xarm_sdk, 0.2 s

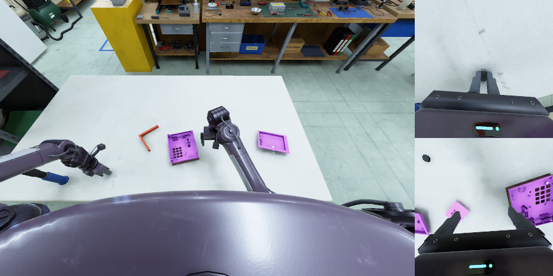R 442 -37 141, 0 0 -100, 0 100 0, 110. L 331 537 21, 0 0 -100, -46 -89 0, 13. Base. Head 0 60. Camera 121 3 755, 50 0 -87, 0 -100 0
right.set_servo_cartesian([441.7, -37.5, 141.5, -179.9, -0.2, -179.9])
right.set_gripper_position(850)
left.set_servo_cartesian([330.9, 537.3, 20.7, 179.8, 0.1, -27.3])
left.set_gripper_position(99)
base.move(0.0, 0.0, 0.0)
head.move(0.0, 60.0)

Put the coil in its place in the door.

right.set_servo_cartesian([441.8, -37.4, 141.4, -179.9, -0.2, -179.9])
left.set_servo_cartesian([330.9, 537.2, 22.5, 179.8, 0.2, -27.3])
left.set_gripper_position(3)
head.move(0.0, 60.1)
